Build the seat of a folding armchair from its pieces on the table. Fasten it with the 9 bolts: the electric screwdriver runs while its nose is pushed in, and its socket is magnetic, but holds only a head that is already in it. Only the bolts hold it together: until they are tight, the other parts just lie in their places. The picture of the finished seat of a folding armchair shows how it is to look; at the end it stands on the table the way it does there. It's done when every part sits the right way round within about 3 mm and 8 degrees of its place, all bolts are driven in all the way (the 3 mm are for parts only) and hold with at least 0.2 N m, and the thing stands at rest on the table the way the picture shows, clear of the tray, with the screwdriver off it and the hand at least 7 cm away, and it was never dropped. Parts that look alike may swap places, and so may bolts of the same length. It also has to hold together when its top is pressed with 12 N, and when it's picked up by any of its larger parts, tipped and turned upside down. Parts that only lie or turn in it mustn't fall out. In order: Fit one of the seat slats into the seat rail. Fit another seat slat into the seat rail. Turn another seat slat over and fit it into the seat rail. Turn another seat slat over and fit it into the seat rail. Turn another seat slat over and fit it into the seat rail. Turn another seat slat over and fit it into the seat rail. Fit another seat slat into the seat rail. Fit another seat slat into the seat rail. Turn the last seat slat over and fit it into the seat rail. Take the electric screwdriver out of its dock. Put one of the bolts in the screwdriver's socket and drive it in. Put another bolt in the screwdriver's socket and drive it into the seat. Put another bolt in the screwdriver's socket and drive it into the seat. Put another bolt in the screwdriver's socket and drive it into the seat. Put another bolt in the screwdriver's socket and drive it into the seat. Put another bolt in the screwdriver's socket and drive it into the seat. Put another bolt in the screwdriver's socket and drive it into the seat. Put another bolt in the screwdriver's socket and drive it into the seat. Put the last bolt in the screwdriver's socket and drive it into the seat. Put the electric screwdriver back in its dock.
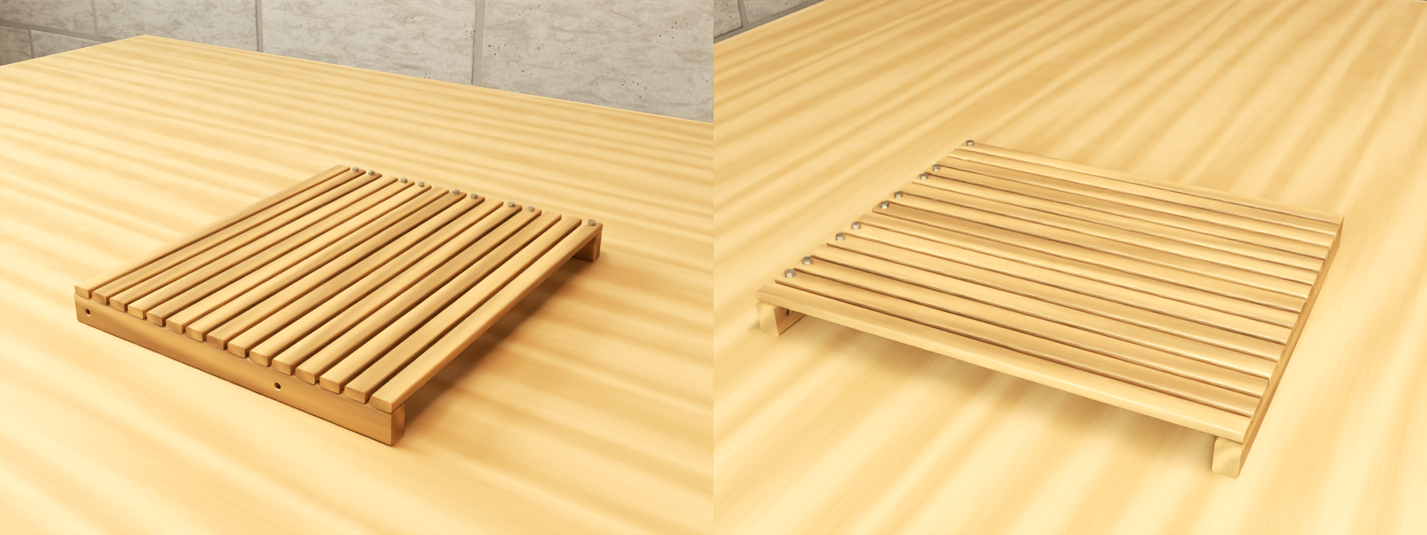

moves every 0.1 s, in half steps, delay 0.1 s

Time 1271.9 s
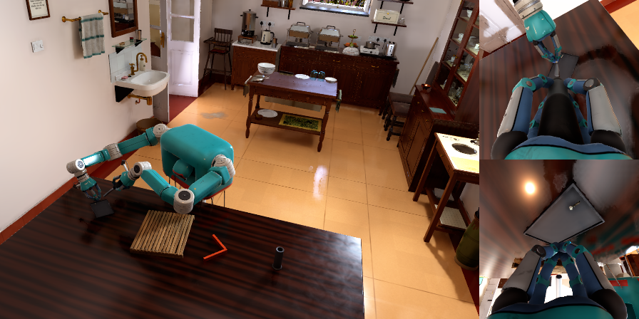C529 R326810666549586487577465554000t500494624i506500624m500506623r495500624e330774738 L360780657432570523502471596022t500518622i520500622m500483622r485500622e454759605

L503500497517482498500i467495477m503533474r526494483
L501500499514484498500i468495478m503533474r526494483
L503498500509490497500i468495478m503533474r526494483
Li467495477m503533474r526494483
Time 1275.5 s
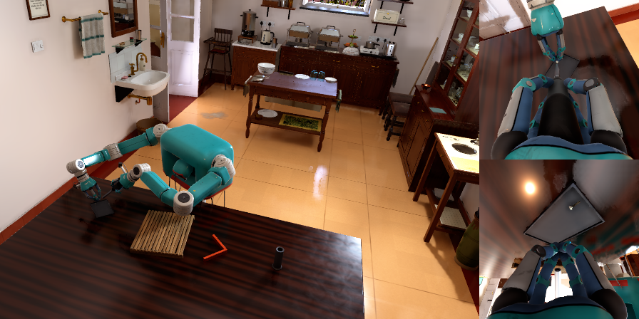C529 R326810666549586487577465554000t500494624i506500624m500506623r495500624e330774738 L358783657431569522489460591022t500518622i520500622m500483622r485500622e453763606

L487506507t501481489i467494478m504533475r525494484
Lt501481489i467494477m504533474r525494484
Lt501481489i467494477m504533474r525494484
L501496501t501481489i467494477m504533474r525494484
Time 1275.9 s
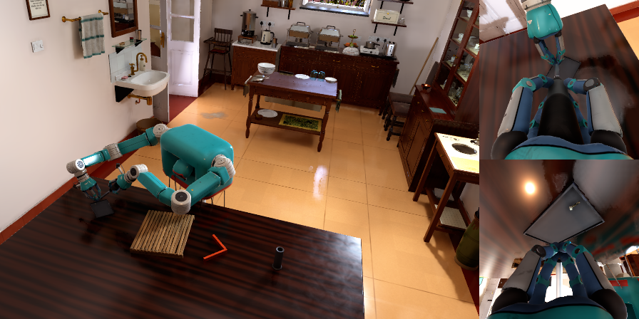C529 R326810666549586487577465554000t500494624i506500624m500506623r495500624e330774738 L354785659431569522491462592022t500518622i520500622m500483622r485500622e450764609

Lt501481489i467494478m504533475r525494484
Lt501481489i467494478m504533475r525494484
Lt501481489i467494477m504533474r525494484
Lt501481489i467494477m504533474r525494484
Lt501481489i467494477m504533474r525494484
Li467494477m504533474r525494484
Lt501481488i467494477m504533474r525494484
Lt501481489i467494478m504533475r525494485
Lt501481489i467494478m504533475r525494485
Lt501481489i467494477m504533474r525494484
Lt501481489i467494477m504533474r525494484
Lt501481489i467494477m504533474r525494484
Lt501481489i467494478m504533475r525494484
Lt501481489i467494478m504533475r525494484
Lt501481489i467494477m504533474r525494484
Lt501481489i467494477m504533474r525494484
Lt501481489i467494477m504533474r525494484
Lt501481489i467494477m504533474r525494484
Lt501481489i467494478m504533475r525494484
Lt501481489i467494478m504533475r525494484
L501498501t501481489i467494477m504533474r525494484
L500500503t501481489i467494477m504533474r525494484
L499500501t501481489i467494477m504533474r525494484
L499500501t501481489i467494477m504533475r525494484
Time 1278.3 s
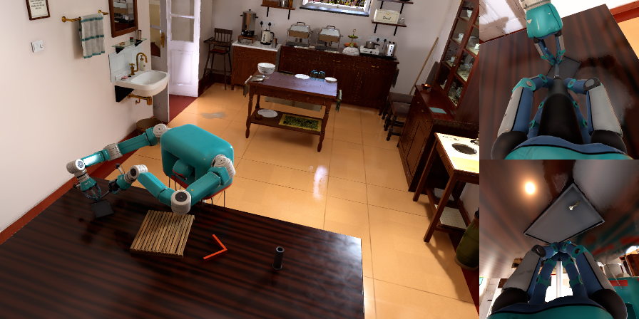C529 R326810666549586487577465554000t500494624i506500624m500506623r495500624e330774738 L354786659431569522491461592022t500518622i520500622m500483622r485500622e450764609

Lt501481489i467494477m504533475r525494484
Lt501481489i467494477m504533474r525494484
Lt501481489i467494477m504533474r525494484
Lt501481489i467494477m504533475r525494484
Lt501481489i467494477m504533475r525494484
Lt501481489i467494477m504533474r525494483
L501496501t501481489i467494477m504533474r525494484
L501498501t501481489i467494477m504533475r525494484
Lt501481489i467494477m504533475r525494484
L501496504t501481489i467494477m504533474r525494484
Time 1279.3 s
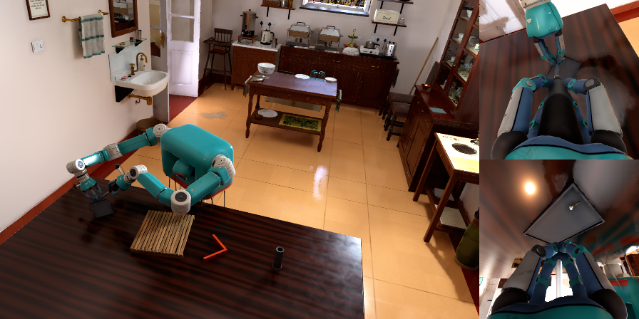C529 R326810666549586487577465554000t500494624i506500624m500506623r495500624e330774738 L354786659431569522491461592022t500518622i520500622m500483622r485500622e450764609

Lt501481489i467494477m504533474r525494484
L500494503t501481489i467494477m504533475r525494484
L500496500t501481489i467494477m504533475r525494484
L501496499t501481489i467494477m504533475r525494484
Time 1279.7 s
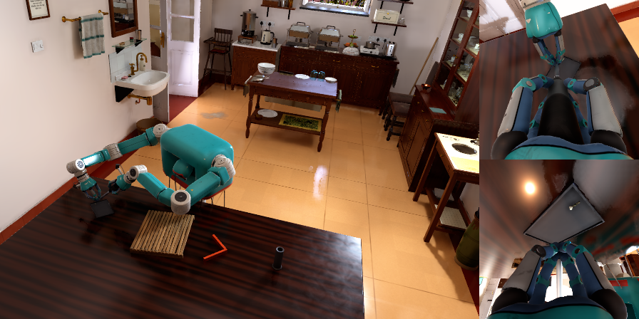C529 R326810666549586487577465554000t500494624i506500624m500506623r495500624e330774738 L353786659431569522491462592022t500518622i520500622m500483622r485500622e450764609

Lt501481489i467494477m504533475r525494484
Lt501481489i467494477m504533474r525494484
L503498503t501481489i467494477m504533474r525494484
Lt501481489i467494477m504533475r525494484
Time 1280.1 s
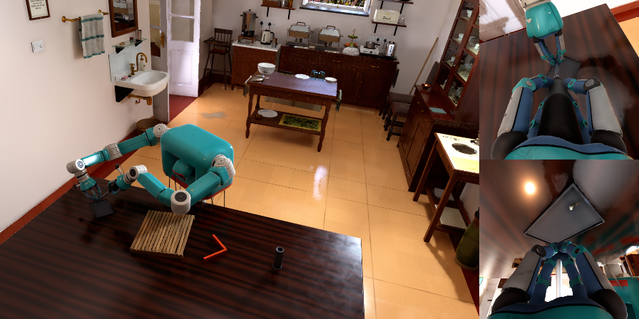C529 R326810666549586487577465554000t500494624i506500624m500506623r495500624e330774738 L353786659431569522491461592022t500518622i520500622m500483622r485500622e450764609

Lt501481489i467494477m504533475r525494484
L500496503t501481490i468494478m505533475r525494484
Lt501481490i468494478m505533475r524494484
L501494501t501481489i467494477m505533475r524494484
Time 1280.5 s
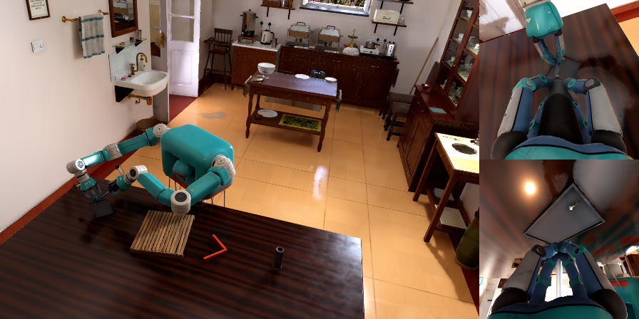C529 R326810666549586487577465554000t500494624i506500624m500506623r495500624e330774738 L353787659431569522491461592022t500518622i520500622m500483622r485500622e450764609

Lt501481489i467494476m505533475r525494484
Lt501481489i467494477m505533475r525494484
L503496500t501481489i467494477m505533475r524494484
L503498500t501481489i467494477m505533475r524494484
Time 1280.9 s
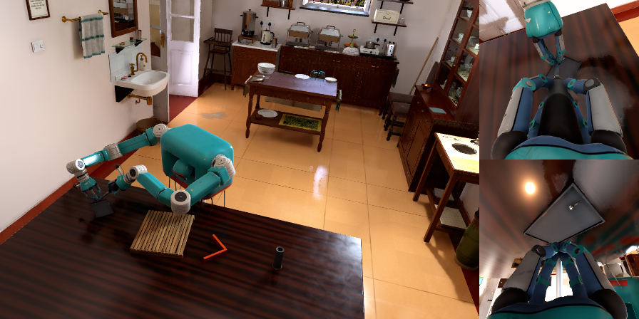C529 R326809666549586487577465554000t500494624i506500624m500506623r495500624e330774738 L353787659431569522491462592022t500518622i520500622m500483622r485500622e450764609

Lt501481489i467494477m505533474r524494484
Lt501481489i467494477m505533474r524494484
Lt501481489i467494477m505533474r524494484
L501496501t501481489i467494477m505533474r524494484
Lt501481489i467494477m505533474r524494484
L500496503t501481489i467494477m505533475r524494484
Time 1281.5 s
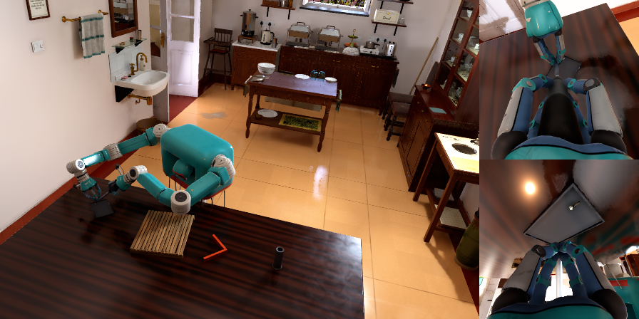C529 R326810666549586487577465554000t500494624i506500624m500506623r495500624e330774738 L353787659431569522491461592022t500518622i520500622m500483622r485500622e450765609

Lt501481489i467494477m505533475r524494484
Lt501481489i467494477m505533475r524494484
Lt501481489i467494477m505533475r524494484
Lt501481489i467494477m505533475r524494484
Lt501481489i467494477m505533475r524494484
Lt501481489i467494477m505533475r524494484
Lt501481489i467494477m505533475r524494484
Lt501481489i467494477m505533475r524494484
Lt501481489i467494477m505533475r524494484
Rt500512493i483500490m500485491r516500490 Lt501481489i467494477m505533475r524494484
Rt500511494i485500492m500487493r514500492 Lt501481489i467494477m505533475r524494484
R499498501t500510495i487500493m500489494r512500493 Lt501481489i467494477m505533475r524494484
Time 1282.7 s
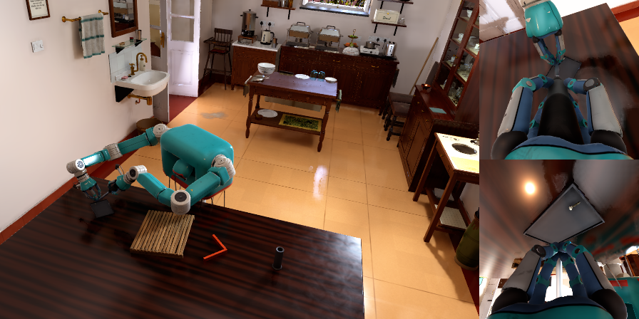C529 R326810666549586487577465554000t500494624i506500624m500506624r495500624e330774738 L353787659431569522491462592022t500518622i520500622m500483622r485500622e450764609

R494504503t500509495i488500493m500490494r511500494 Lt501481489i467494477m505533475r524494484
R489510505t500509496i489500494m500491495r510500495 Lt501481489i467494477m505533475r524494484
R483516505t500508496r509500495 L501496501t501481489i467494477m505533475r524494484
R479520506i490500495m500492496 Lt501481489i467494477m505533475r524494484
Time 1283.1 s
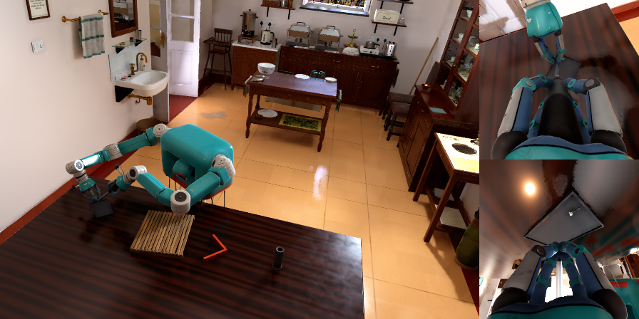C529 R324811666549586487577465554000t500493625i507500625m500506624r494500624e330774738 L353787659431569522491462592022t500518622i520500622m500483622r485500622e450764609

R480520508t500507496i491500495r508500495 Lt501481489i467494477m505533475r524494484
R483516508m500493496r508500496 Lt501481489i467494477m505533475r524494484
Lt501481489i467494477m505533475r524494484
Lt501481489i467494477m505533475r524494484
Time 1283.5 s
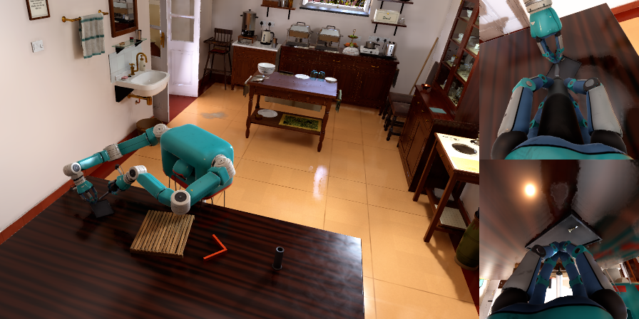C529 R320816667549586487577465554000t500493625i507500625m500506624r494500624e330774737 L353787659431569522491461592022t500518622i520500622m500483622r485500622e450765609

Lt501481489i467494477m505533475r524494484
Lt501481489i467494477m505533475r524494484
Lt501481489i467494477m505533475r524494484
Lt501481489i467494477m505533475r524494484
Lt501481489i467494477m505533475r524494484
Lt501481489i467494477m505533475r524494484
Lt501481489i467494477m505533475r524494484
Lt501481489i467494477m505533475r524494484
Lt501481489i467494477m505533475r524494484
Lt501481489i467494477m505533475r524494484
Lt501481489i467494477m505533475r524494484
Lt501481489i467494477m505533475r524494484
Lt501481489i467494477m505533475r524494484
Lt501481489i467494477m505533475r524494484
Lt501481489i467494477m505533475r524494484
Lt501481489i467494477m505533475r524494484
Lt501481489i467494477m505533475r524494484
Lt501481489i467494477m505533475r524494484
Lt501481489i467494477m505533475r524494484
Lt501481489i467494477m505533475r524494484
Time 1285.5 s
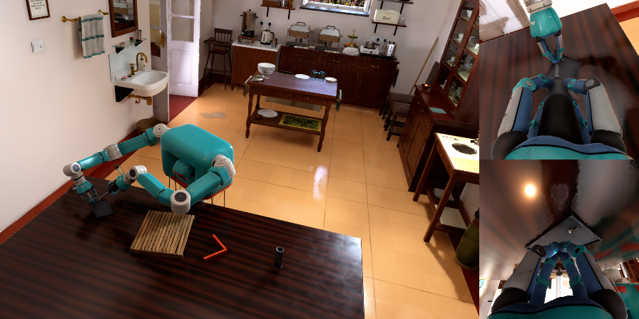C529 R320816667549586487577465554000t500493625i507500625m500506624r494500624e330774737 L353787659431569522491461592022t500518622i520500622m500483622r485500622e450765609

Lt501481489i467494477m505533475r524494484
Lt501481489i467494477m505533475r524494484
Lt501481489i467494477m505533475r524494484
Lt501481489i467494477m505533475r524494485
Lt501481489i467494477m505533475r524494485
Lt501481489i467494477m505533475r524494485
Lt501481489i467494477m505533475r524494484
Lt501481489i467494477m505533475r524494485
Lt501481489i467494477m505533475r524494485
Lt501481489i467494477m505533475r524494485
Lt501481489i467494477m505533475r524494485
Lt501481489i467494477m506533475r524494485
Lt501481489i467494477m506533475r524494485
Lt501481489i467494477m506533475r524494485
Lt501481489i467494477m506533475r524494485
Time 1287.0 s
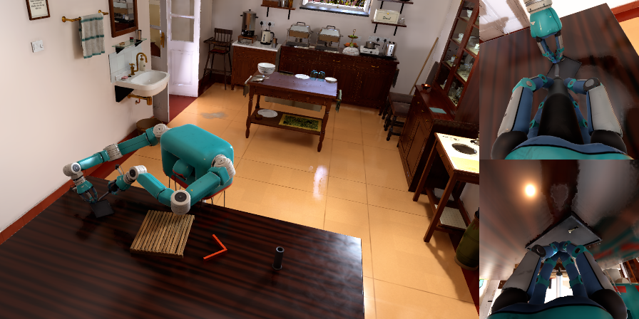C529 R320816667549586487577465554000t500493625i507500625m500506624r494500624e330774737 L353787659431569522491461592022t500518622i520500622m500483622r485500622e450765609

Lt501481489i467494477m506533475r524494485
Lt501481489i467494477m506533475r524494485
Lt501481489i467494477m506533475r524494485
Lt501481489i467494477m506533475r524494485
Lt501481489i467494477m506533475r524494485
Lt501481489i467494477m506533475r524494485
Lt501481489i467494477m506533475r524494485
Lt501481489i467494477m506533475r524494485
Lt501481489i467494476m506533475r524494484
Lt501481489i467494477m506533475r524494485
Lt501481489i467494477m506533475r524494485
Lt501481489i467494477m506533475r524494485
Lt501481490i467494477m506533476r524494485
Lt501481490i467494477m506533476r524494485
Lt501481489i467494477m506533475r524494485
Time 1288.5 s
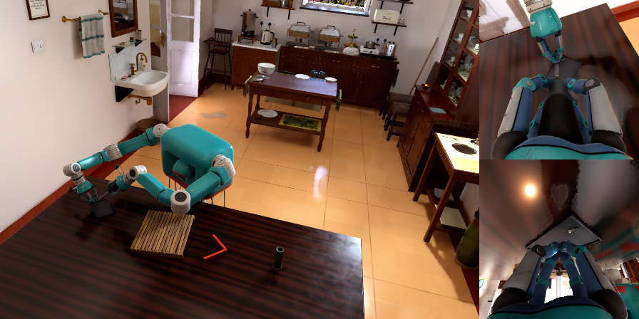C529 R320816667549586487577465554000t500493625i507500625m500506624r494500624e330774737 L353787659431569522491461592022t500519622i520500622m500483622r485500622e450765609

Lt501481489i467494477m506533475r524494485
Lt501481489i467494477m506533476r524494485
Lt501481489i467494477m506533476r524494485
Lt501481489i467494477m506533476r524494485
Lt501481489i467494477m506533476r523494485
Lt501481489i467494477m506533476r523494485
Lt501481489i467494477m506533476r523494485
Lt501481489i467494477m506533476r523494485
Lt501481489i467494477m506533476r523494485
